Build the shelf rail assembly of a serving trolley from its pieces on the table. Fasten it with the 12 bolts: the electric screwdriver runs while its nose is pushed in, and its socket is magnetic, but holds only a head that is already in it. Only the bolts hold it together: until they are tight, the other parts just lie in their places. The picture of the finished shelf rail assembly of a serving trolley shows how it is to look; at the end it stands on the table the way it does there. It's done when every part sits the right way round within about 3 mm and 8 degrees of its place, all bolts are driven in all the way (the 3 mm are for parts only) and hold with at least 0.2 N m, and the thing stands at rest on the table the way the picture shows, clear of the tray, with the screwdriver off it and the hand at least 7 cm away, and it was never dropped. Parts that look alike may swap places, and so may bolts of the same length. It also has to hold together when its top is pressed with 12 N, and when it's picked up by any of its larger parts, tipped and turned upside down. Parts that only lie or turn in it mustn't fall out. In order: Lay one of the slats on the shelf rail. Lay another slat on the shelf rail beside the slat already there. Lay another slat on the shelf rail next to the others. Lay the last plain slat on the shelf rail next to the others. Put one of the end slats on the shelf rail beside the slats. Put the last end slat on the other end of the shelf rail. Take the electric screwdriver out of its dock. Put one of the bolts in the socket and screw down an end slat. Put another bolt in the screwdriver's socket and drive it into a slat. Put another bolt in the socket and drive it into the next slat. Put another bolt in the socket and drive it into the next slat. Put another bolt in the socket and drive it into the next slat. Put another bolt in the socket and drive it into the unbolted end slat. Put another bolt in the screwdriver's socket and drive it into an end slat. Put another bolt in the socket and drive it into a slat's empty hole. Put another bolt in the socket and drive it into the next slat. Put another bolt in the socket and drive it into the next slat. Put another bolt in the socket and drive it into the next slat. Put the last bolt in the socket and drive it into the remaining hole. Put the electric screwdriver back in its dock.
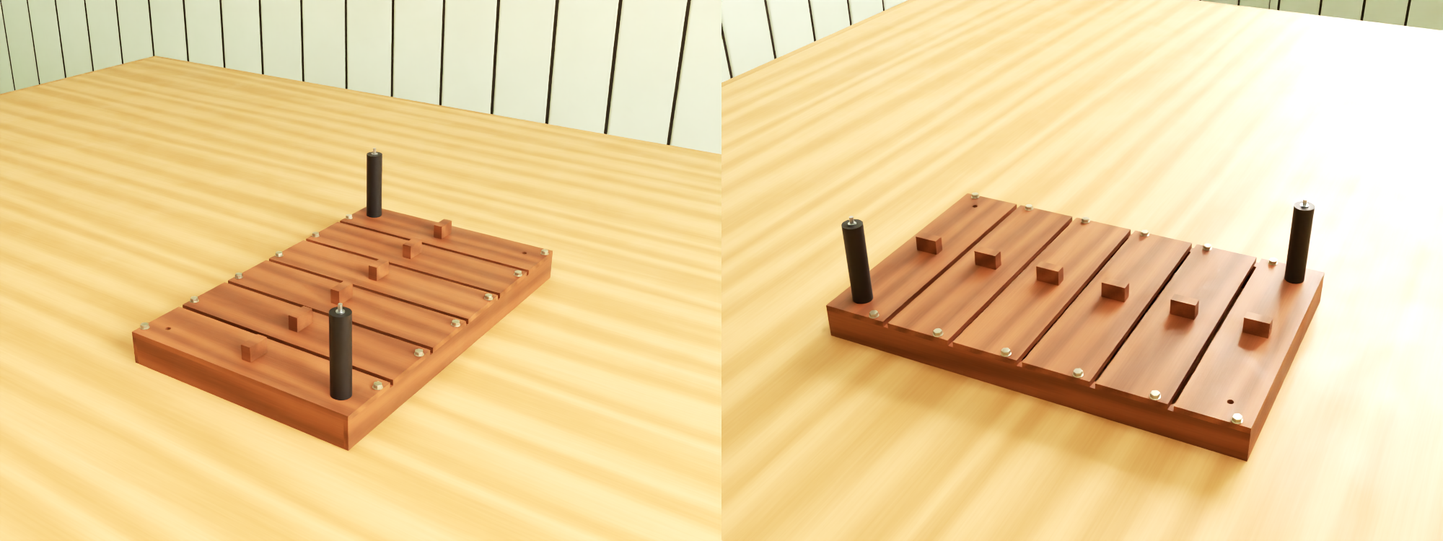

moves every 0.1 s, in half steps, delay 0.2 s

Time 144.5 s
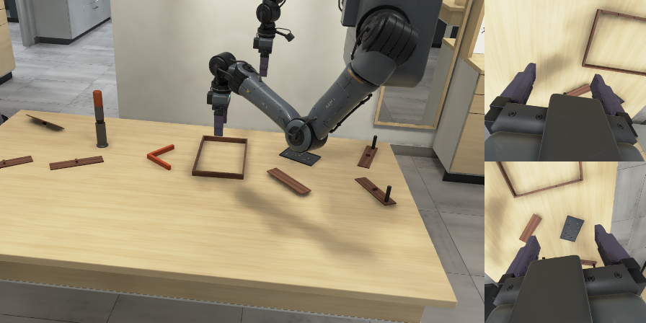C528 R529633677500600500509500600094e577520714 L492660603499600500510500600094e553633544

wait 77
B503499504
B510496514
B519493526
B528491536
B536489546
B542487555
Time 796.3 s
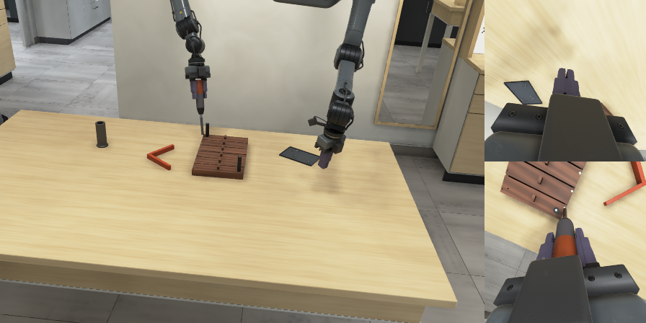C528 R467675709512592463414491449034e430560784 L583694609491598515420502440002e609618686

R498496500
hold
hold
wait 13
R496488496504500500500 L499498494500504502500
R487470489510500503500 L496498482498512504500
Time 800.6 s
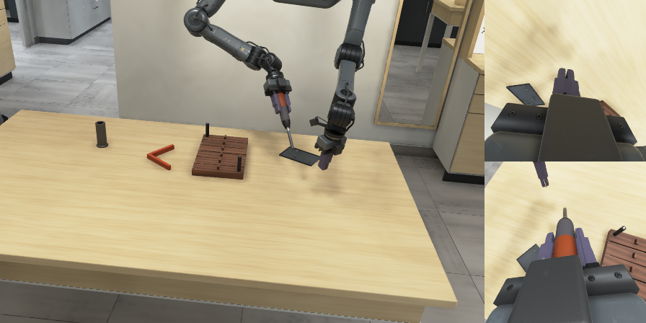C528 R553665656523560424408489463034e464604733 L583694606490598515416500446002e608616682

R542508477489500495500e546514483
R520504486
R505502493496500500500
hold
hold
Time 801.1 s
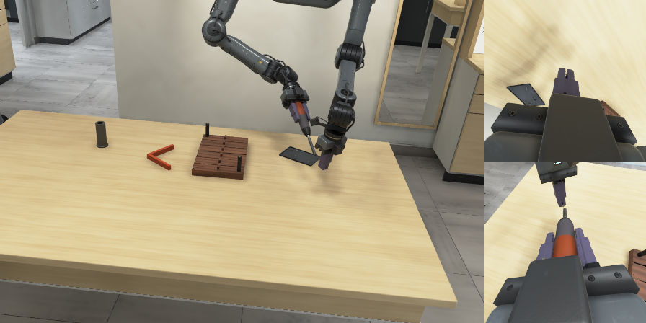C528 R568668648525550417407489465034e479611727 L583694606490598515416500446002e609616682

hold
hold
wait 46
R500498498
R503500494
R507504489
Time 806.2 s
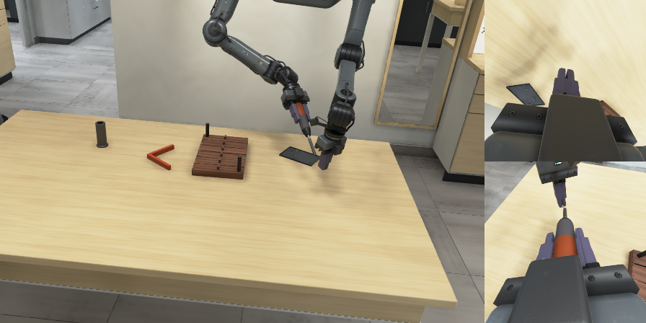C528 R568669648525549417407488465034e480611727 L583694606490598515416500446002e608616682

R509508487
R510510483
R510514481
R510512485
R509506489 L500498500
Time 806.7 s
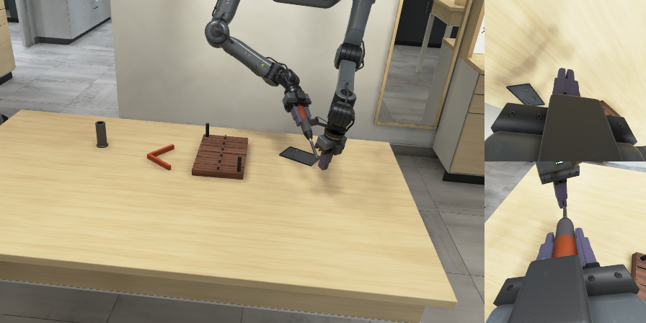C528 R570671644525549417407488465034e483611726 L583694606490598515416500446002e609616682

R505502493 L500498500
R502502496
R500500498
hold
R498498496
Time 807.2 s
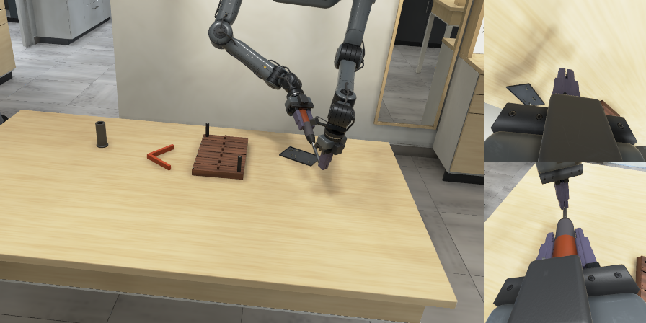C528 R571673642525549416407488465034e486612725 L583694606490598515416500446002e609616682

hold
R491498495502496498500
R483498492503490494500
R474496487500478504500
R472496485491460527500e450456468
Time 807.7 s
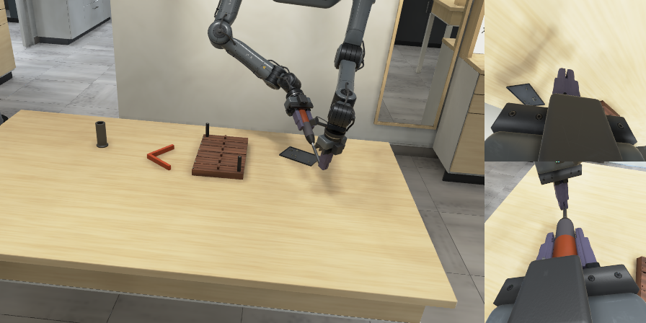C528 R571673641527549417407490464034e485612725 L583694606490598515416500446002e609616682

R474498483481448543500
R476498483475446545500
R484498488472452550500e481452454
R495500493468458552500
R502500496466462554500
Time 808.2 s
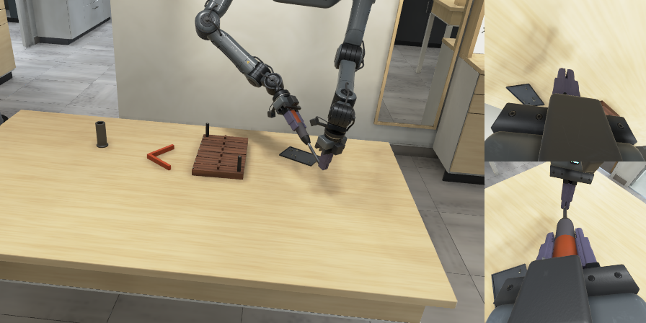C528 R564672638545550426433464435034e472600718 L583694606490598515416499446002e609616682

R502500498466462554500
R500500496466462554500
R500498496464462555500e508482479
R502498500471470544500e503494494
R502498500486486522500
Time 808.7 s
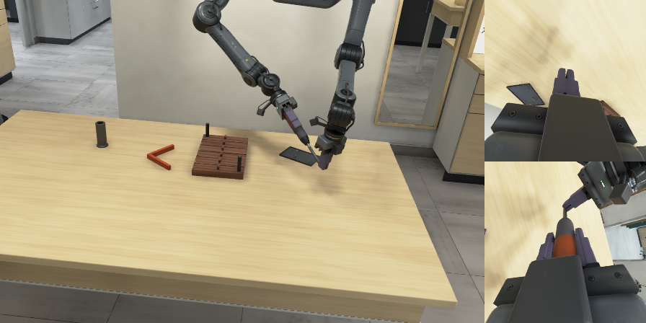C528 R563673637547551428490422438034e473591708 L583694606490598515416500446001e609617682

hold
R500498498
hold
hold
hold
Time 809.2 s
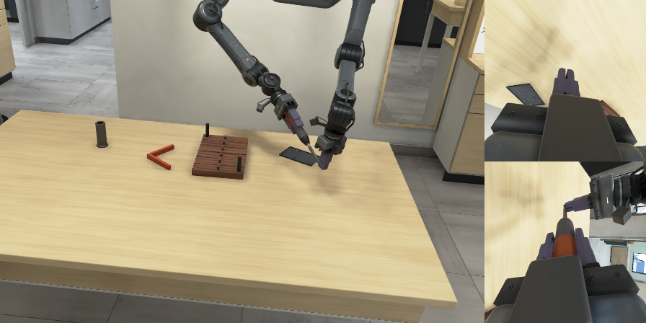C528 R563673637547551428514415449034e473590706 L583694606490598515416500446002e609616682

L500502500500500500514
L500502500500500500510
hold
hold
hold
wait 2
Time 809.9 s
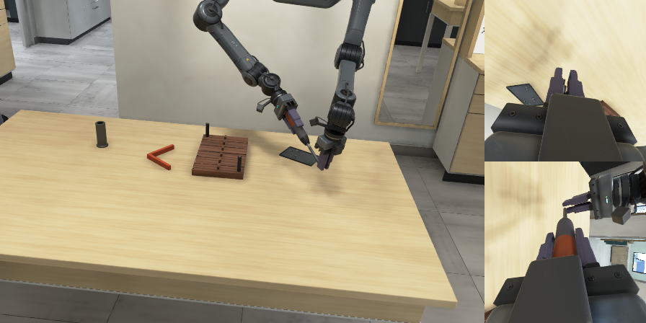C528 R563673637547551428514415449034e473590706 L583694606490598515416500446012e609616682

hold
R498496502
R496494504
R491490511
R488486516
R488486518
R491488513
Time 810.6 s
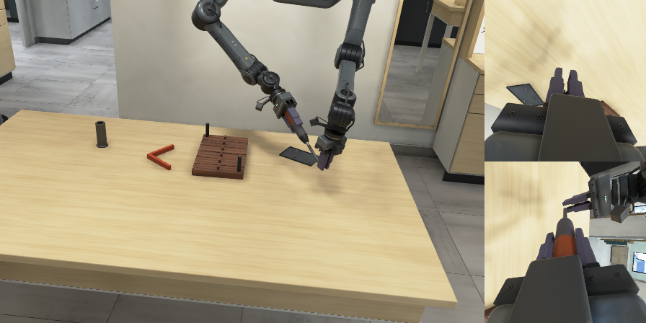C528 R561671639547551428514415449034e472589707 L583694606490598515416500446012e609616682

R495494509
hold
R500498500
hold
hold
hold
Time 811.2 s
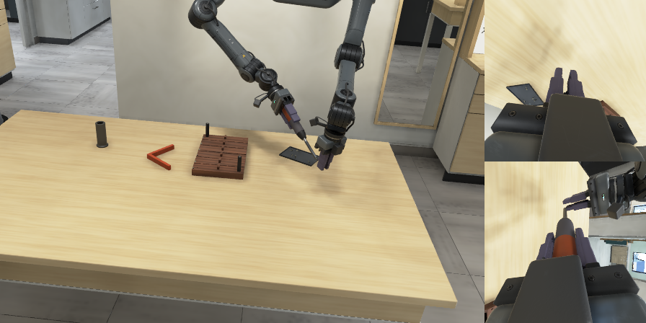C528 R560670641547551428514415449034e468588708 L583694606490598515416500446012e609616682

hold
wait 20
R492494499502500502500 L499500508498508502500
R482486500509500505500 L496500519498518502497
R462476500517500510500 L491502539497536506506
R448468500526500517500 L484502554493554511500
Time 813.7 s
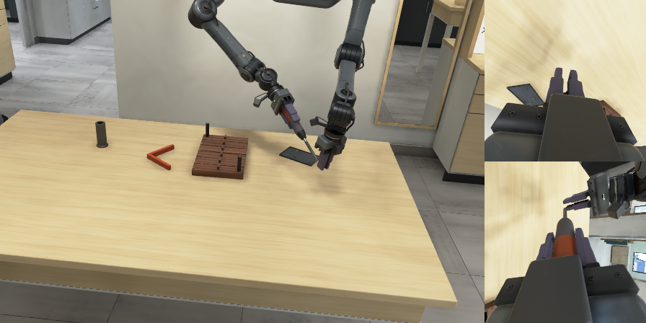C528 R559669641546552428515416448034e468587708 L583694607490598515414499448012e609617683

R433464498535500522500 L480506573491568513500
R423462493541498527500e477412473 L478506585489580513500
R416472486546500529500 L480506591490586515500
R415488480548502531500 L480508589490588515500
R417506479548500531500 L480510589490586515500
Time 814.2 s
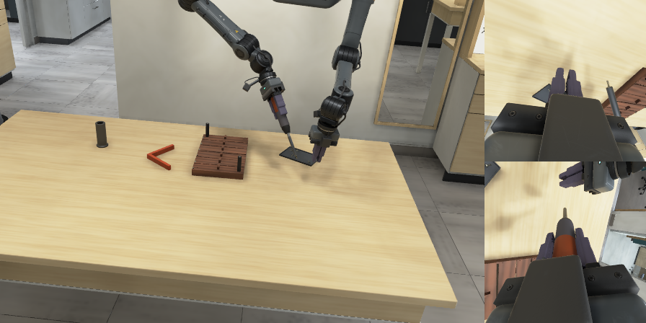C528 R544661641535578447529438427033e458569704 L579695624488598513401488502008e610623700

R419516477546500531500 L478512591490586515500e519506556
R429526480539502528500 L476518591488586516500
R444530482533502524500 L476522591487588514500
R460528489526500517500 L475528594487588514500
R473522491515500510500 L476532591488586516500
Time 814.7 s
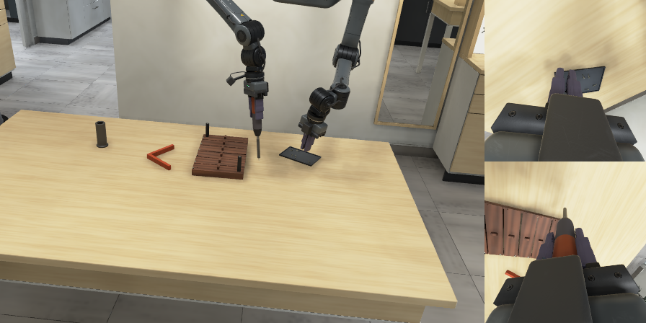C528 R522663635509599487539484409034e471558691 L572698649486598513438481576008e615625717

R485512494507500505500 L478536591486586516500
L476538591486586514500
L479538583487576512500
L482534569489566511500
L490526550493548509500
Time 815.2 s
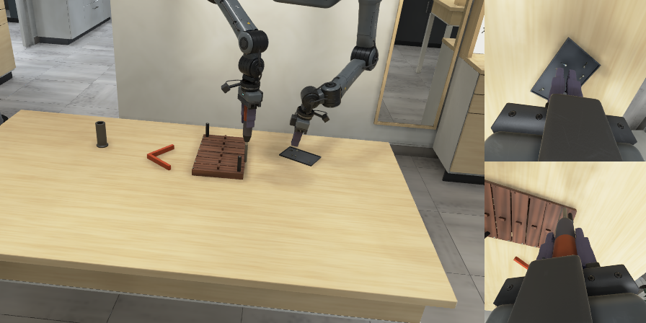C528 R516669634500600500540500408034e483561687 L566707675484598512520491598008e636625719

L495518529495528505500
L498508514496514502500
L498502504
hold
hold
